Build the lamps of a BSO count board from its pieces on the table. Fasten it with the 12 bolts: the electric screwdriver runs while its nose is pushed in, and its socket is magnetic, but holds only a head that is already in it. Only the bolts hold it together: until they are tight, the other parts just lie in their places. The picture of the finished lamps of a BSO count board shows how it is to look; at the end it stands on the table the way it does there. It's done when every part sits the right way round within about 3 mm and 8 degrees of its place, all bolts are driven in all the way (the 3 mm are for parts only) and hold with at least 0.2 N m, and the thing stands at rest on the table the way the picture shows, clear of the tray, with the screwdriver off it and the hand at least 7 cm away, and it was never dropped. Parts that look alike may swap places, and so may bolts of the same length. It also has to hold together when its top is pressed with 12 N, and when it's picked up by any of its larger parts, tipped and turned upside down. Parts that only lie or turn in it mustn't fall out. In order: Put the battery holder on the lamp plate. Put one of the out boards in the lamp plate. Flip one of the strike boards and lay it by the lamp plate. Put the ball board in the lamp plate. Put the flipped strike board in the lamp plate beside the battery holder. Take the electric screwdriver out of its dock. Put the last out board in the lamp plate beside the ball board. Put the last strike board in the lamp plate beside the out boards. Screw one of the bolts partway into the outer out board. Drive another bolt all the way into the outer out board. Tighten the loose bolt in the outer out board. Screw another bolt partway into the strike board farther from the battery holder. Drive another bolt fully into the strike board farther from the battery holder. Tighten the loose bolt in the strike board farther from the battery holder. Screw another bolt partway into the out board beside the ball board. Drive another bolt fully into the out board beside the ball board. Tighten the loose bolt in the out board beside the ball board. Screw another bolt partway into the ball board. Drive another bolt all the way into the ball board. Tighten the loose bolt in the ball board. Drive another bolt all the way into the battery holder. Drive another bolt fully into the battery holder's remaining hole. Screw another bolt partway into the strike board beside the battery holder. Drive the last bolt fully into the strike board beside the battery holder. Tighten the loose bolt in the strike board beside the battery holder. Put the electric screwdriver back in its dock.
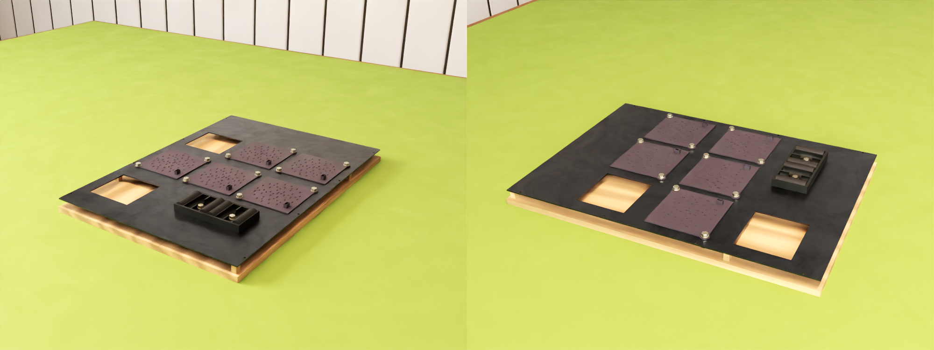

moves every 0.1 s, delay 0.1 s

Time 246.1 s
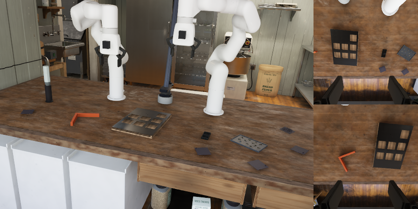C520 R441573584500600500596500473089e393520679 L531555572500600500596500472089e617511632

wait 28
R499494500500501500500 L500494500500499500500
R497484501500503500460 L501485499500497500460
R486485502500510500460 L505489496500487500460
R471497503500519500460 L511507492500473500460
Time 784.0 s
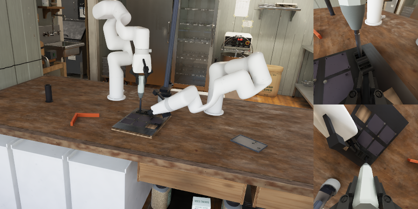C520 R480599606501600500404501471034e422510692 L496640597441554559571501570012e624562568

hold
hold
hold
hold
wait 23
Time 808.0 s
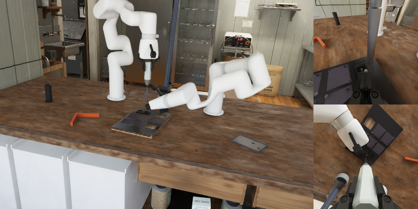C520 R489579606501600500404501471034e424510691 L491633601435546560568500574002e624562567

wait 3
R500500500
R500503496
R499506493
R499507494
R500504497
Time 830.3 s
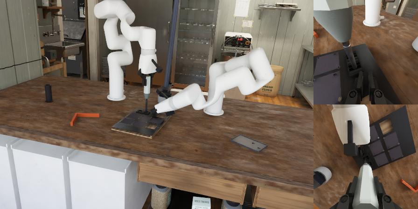C520 R489598603501600501427501432034e426509685 L500640602438554557568500573012e626557570

hold
hold
R499503500
hold
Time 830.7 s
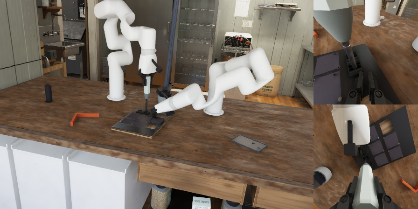C520 R489598603501600501427501432034e426509685 L500640602438554557568500573012e626557570

R499504500
hold
R500505500
hold
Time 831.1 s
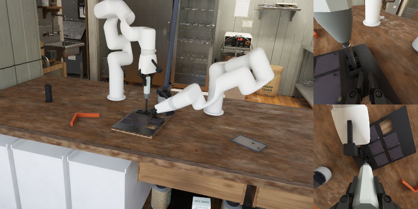C520 R488599603502600501427502432034e426509685 L500640602438554557568500573012e626557570

R500505501
hold
hold
hold
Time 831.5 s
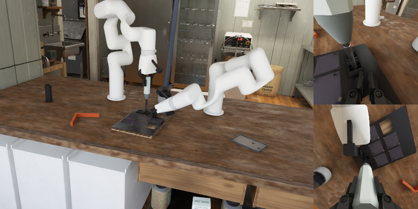C520 R489599603501600501427501432034e426509685 L500640602438554557568500573012e626557570

hold
hold
hold
hold
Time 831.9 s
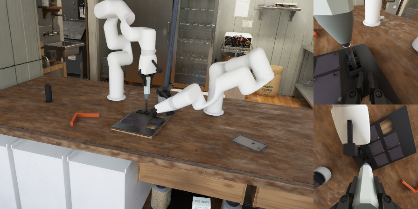C520 R489599603501600501427501432034e426509685 L500640602438554557568500573012e626557570

hold
hold
hold
hold
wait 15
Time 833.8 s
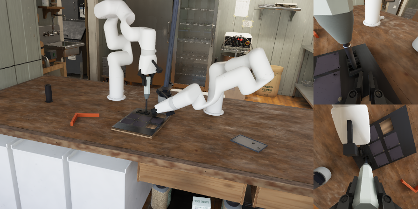C520 R489599603501600501427501432034e426509685 L500640602438554557568500573012e626557570

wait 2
R499503500
R499502501
R499500501
R500499501
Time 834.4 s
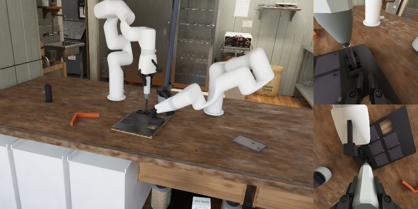C520 R488598603502600500427501432034e426509686 L500640602438554557568500573012e626557570

R500498500
R500497500
R500495500
R500493500
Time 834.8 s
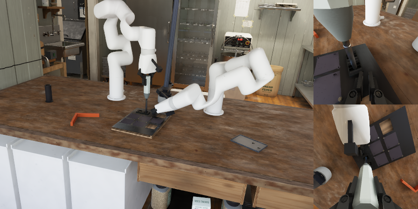C520 R488598603502600500427501432034e425509686 L500640602438554557568500573012e626557570

R501487499 L502500499
R500482500 L506492494499499499500
R500477500 L511484488499499499497
R500473500 L515479484498499498500
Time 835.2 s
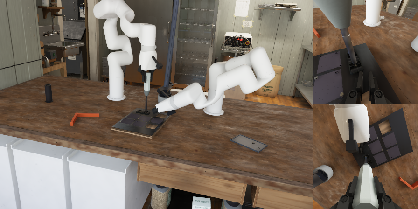C520 R488591603501600500427501432034e424509687 L503637600438555556567500574012e630554574

R500473500 L519477479498498497500
R500475499 L524474472497497496500
R500480500 L528474466495496494500
R500486500 L530474464495495493500
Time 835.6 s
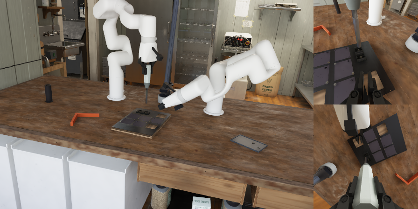C520 R488581604501600500427501432034e424509689 L513626588439562549563501578008e640545588

R500491499 L531476463495495492500
L533479462495495492500
L535481462494495491500
L537486463494494491500
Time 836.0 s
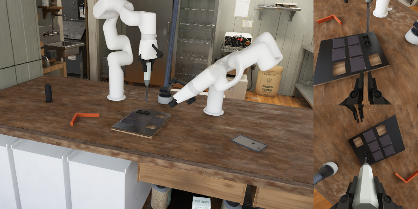C520 R488579603501600500427501432034e424509689 L527617572443573538556501583008e646537603

L540489463495494490500
L542494465495494490500
L542498468495494490500
L544500469495493489500
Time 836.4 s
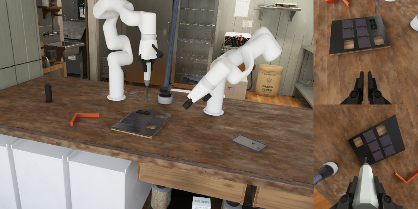C520 R488579603501600500427501432034e424509689 L543614559450582528549500587008e646533612

L546500470495493489500
L547501472495494489500
L548501474495494488500
L549501476495493488500
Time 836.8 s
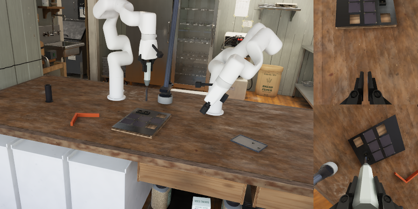C520 R488579603501600500427501432034e424509689 L566615545464592515538500592008e642526622

L549502479496493488500e492492512
L551504481496493488500
L551507484496493488500
L550511486497493488500
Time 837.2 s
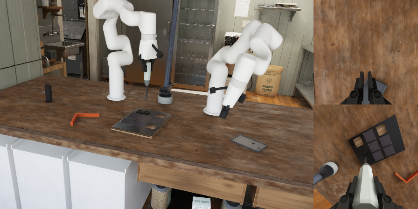C520 R488579603501600500427501432034e424509689 L588616536479598506528500596008e638522626

L549516489498494489500
L550519490497494489500
L550522493497493489500
L546525495498494490500
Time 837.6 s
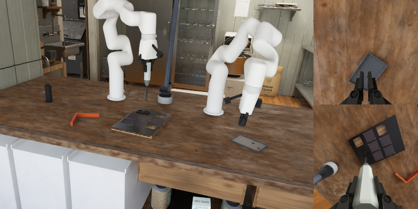C520 R488579603501600500427501432034e424509689 L609624532495600502519499598008e633519625

L541527496498495491500
L531525497498496493500
L520523499499498495500
L512521500499499497500
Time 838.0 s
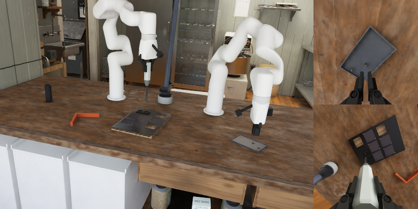C520 R488579603501600500427501432034e424509689 L623634531504600500513499599008e632519621

L505518499499499498500
L501513500
L499508499
hold
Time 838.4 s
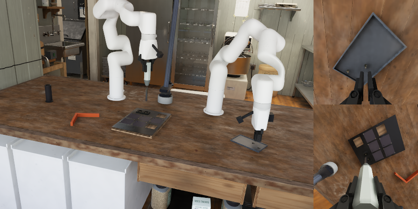C520 R488579603501600500427501432034e424509689 L626641531507600500512500599008e634521617

hold
hold
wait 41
L500502500
L500505500
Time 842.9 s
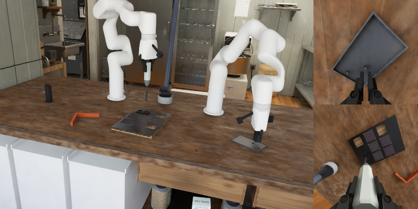C520 R488579603501600500427501432034e424509689 L626641530507600499512500599008e634521617

L500506500
L500504499
L500503500
L500503500
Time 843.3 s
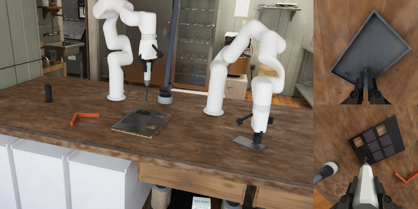C520 R488579603501600500427501432034e424509689 L625644530507600500512500599008e635522615

L500503500
L500502500
L500502500
L500502500
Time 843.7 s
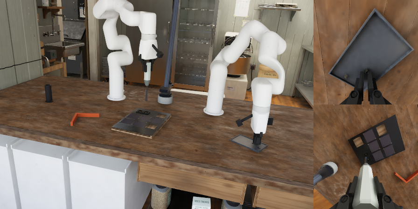C520 R488579603501600500427501432034e424509689 L626645530507600499512500599008e636523615

L500502500
L500500500
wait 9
L500501500
L500502500500500500492
hold
hold
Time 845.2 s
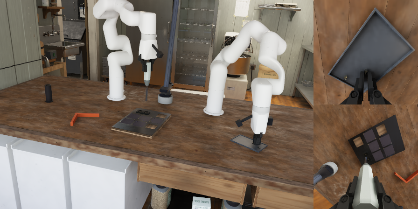C520 R488579603501600500427501432034e424509689 L625645530507600499512500599008e636523615

hold
hold
L500499501
hold
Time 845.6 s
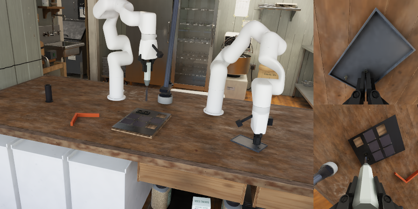C520 R488579603501600500427501432034e424509689 L625645530507600499512500599002e636523615

L500502500
hold
hold
hold
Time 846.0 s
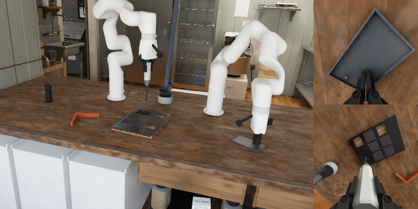C520 R488579603501600500427501432034e424509689 L625645530507600499512500599002e636523615

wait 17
L500501501
R498499498500504500500 L499494501
R495499496500509500500 L496484501500501501500
R492498493500513500500 L488475499500502503500
R491498492500516500500 L480473500501502505500
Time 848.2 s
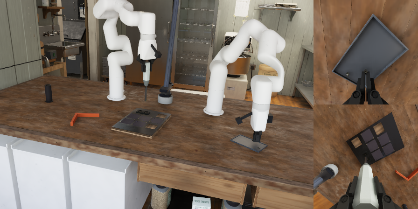C520 R487579602501600500421501439034e424509689 L624640531506600499513500599002e635522617

R491498492500517500500 L469471500502503507500
R491499492500517500500 L462470500502504509500
R492498492500515500500 L456471501502504510500
R493499494500511500500 L454474502503504511500
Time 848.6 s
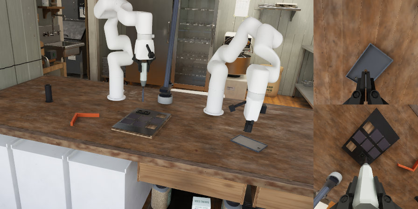C520 R482579598501600500407501463034e426509689 L607626531493600501518500598002e633520624

R496499496500508500500 L452477503503505512500
R497499497500505500500 L450479505503506513500
R499498499500502500500 L450483507504506513500
L449486507504505513500
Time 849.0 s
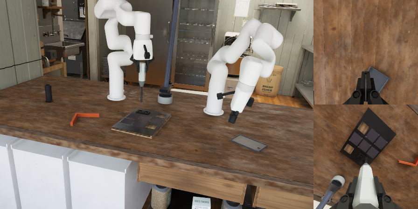C520 R481579597501600500404501471034e426509689 L586617533476597507526500597002e638523623

L448490510504505513500
R500499500 L448495512504506513500
L448498514504506514500
L449499516504506514500
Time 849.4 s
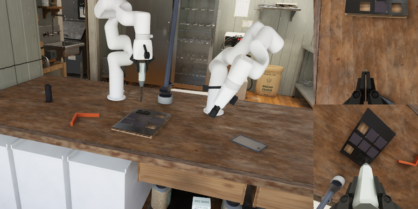C520 R481579597501600500404501471034e426509689 L563614538459590516534500594002e642528616

L451499518505505513500
L451500521505506513500
L452500522505506513500
L453500524506505513500
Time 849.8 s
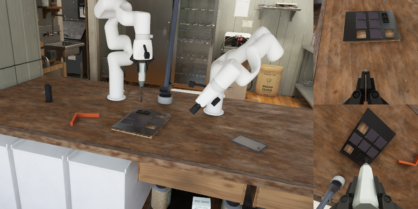C520 R481579597501600500404501471034e426509689 L542614547444579526543500590002e644534606

L453500527506505513500
L456500526506505512500
L456503529506506512500
L458507530506506512500
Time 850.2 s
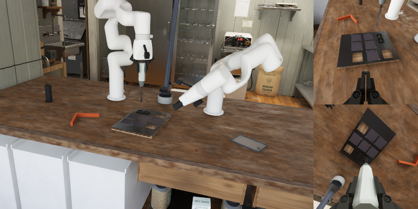C520 R481579597501600500404501471034e426509689 L522614559434564539551499586002e644543594

L461513529507505512500
L462517530507504511500
L463520531506504510500
L465522532506505510500
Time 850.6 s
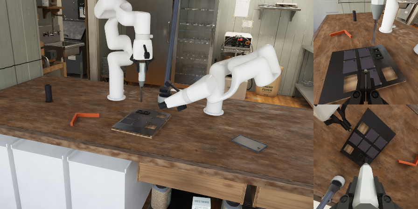C520 R481579597501600500404501471034e426509689 L505621572428548551558500582002e640557580

L468524531506504509500
L469525532506503509500
L473520527504503507500
L478515521503502504500
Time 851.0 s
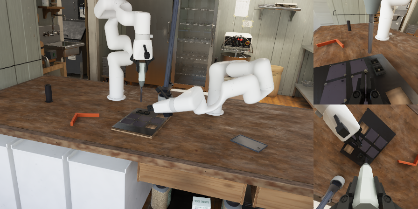C520 R481579597501600500404501471034e426509689 L491631586427534559563500578002e631573569

L481509515502501503500
L484505515
L488503510
L492501506
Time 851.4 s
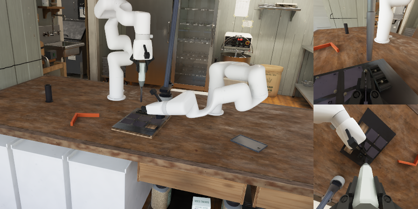C520 R481579597501600500404501471034e426509689 L484633592427531561564500577002e625578565

L496500502
hold
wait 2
L500500500
hold
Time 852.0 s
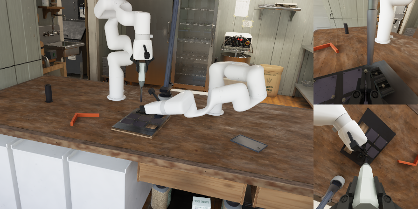C520 R481579597501600500404501471034e426509689 L483633593427531561564500577002e624579564

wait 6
R499501498
R498506495
R498508495
R499506496
R500503498 L500499500
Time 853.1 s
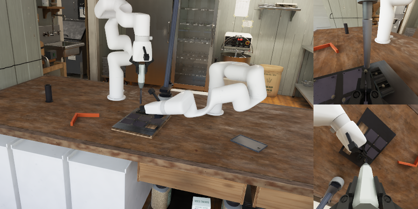C520 R480581595501600501404501471034e427509687 L483633593427531561564500577002e624579564

R499502499
R500500500
R500499499
R500500500
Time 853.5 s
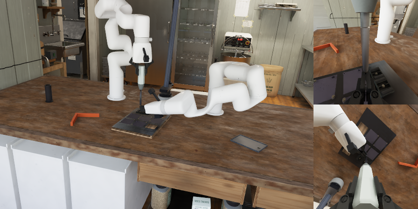C520 R480583595501600500404501471034e427509687 L483633593427531561564500577002e624578565

R501500500
hold
R501500501
R500500501
R499500501
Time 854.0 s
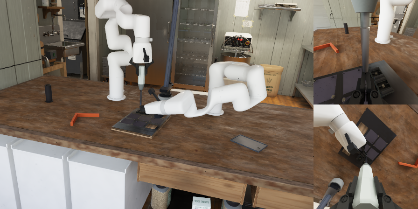C520 R481583595501600500404501471034e427509687 L483633593427531561564500577002e624578564

R498500500
R498500499
hold
R500500499
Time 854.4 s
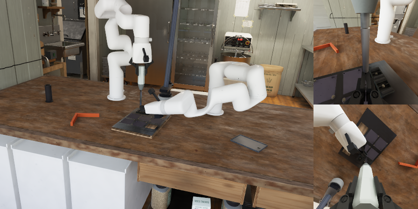C520 R480583595502600500404502471034e427509687 L483633593427531560564500577002e624578564

hold
R501500499
R501500500
R501500501
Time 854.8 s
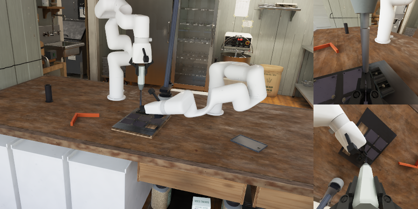C520 R480583594502600501404502471034e427509687 L483633593427531560564500577002e624578564

R500500501 L500499500501500501500
R499500500
hold
hold
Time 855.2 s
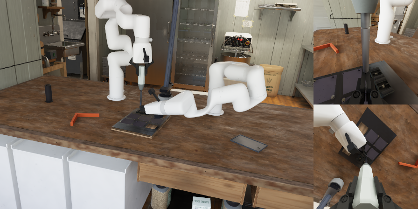C520 R480583595502600500404502471034e427509687 L483633593426530561564500577002e624579565

hold
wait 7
R500500500500501501500
R500500500500504501500
R500499501500508501500
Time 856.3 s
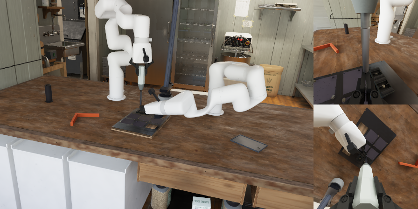C520 R480583595502600500404502473034e427509687 L483633593426530561564500577002e624579564

R500499501500513500500
R500499500500516501500
R501500500500518501500
R500500500500519500500
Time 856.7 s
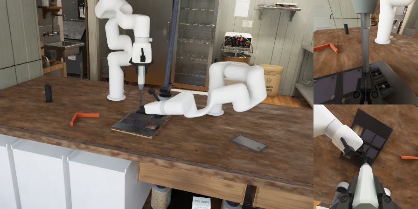C520 R481583595501600500400501496034e428509688 L483633593426530561564500577002e624579565

R499500500500520500500
R500499501500519501500
R501499501500519501500
R500500500500519500500
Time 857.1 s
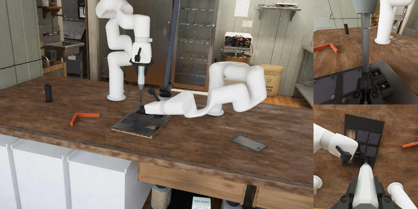C520 R480583595501600499403501526034e429509689 L483633593426530561564500577002e624579565

R500500500500518500500
R500499500500518500500
R500499500500519500500
R500499500500519500500
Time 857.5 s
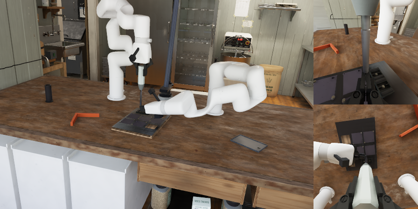C520 R480583595501600499415501552034e430509689 L483633593426530561564500577002e624579565

R500499500500517500500
R500499500500516500500e499500499
R501499500500514501500
R501500500500511500500
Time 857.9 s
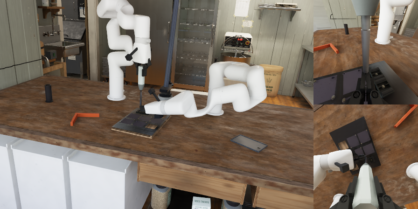C520 R481583595500600499430501571034e430509689 L483633593426530561564500577002e624579565

R500500500500506500500
R500500500500503500500
hold
hold
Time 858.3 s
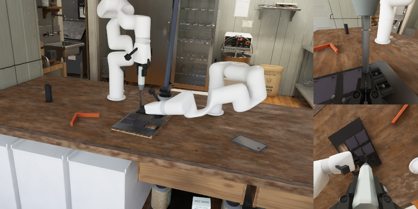C520 R481583595500600499435501576034e430509690 L483633593426530561564500577002e624579565

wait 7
L500500500500500500514
L500500500500500500506
hold
hold
R500498500
